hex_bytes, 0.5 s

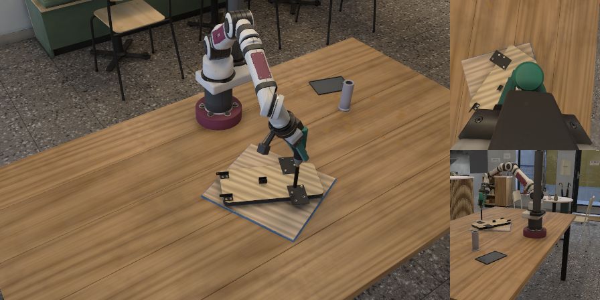R 205 863 986, 40 87 29, 58 0 -81, 30. Camera 1045, 0 65 76, 100 0 0

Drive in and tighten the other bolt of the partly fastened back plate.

92B7F98C1800800800FFE
